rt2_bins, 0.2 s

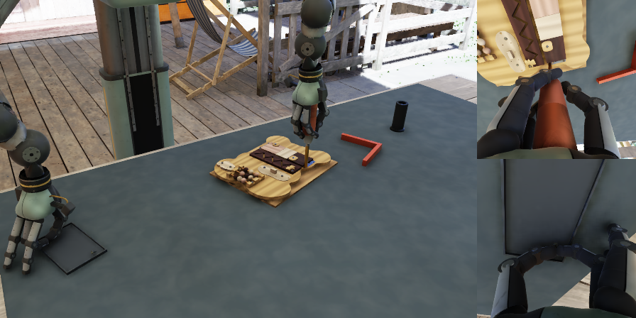R 479 -435 4, 6 -7 -100, 60 -79 9, 0, tips 0 -9 127, 23 84 142, 0 7 128, -23 88 141. L 541 259 135, 3 9 -100, 0 100 9, 27, tips 0 15 144, 23 0 146, 0 -30 146, -23 -1 145. Base. Camera 1332 -454 644, -74 45 -50, 52 85 0

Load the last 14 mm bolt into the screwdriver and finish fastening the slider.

0 129 127 139 128 128 128 255 128 128 128 128 127 128 128 127 128 128 128 128 127 127 129 128 128 128 231 128 128 128 128 128 128 128 128 128 128 128 128 128 128 128
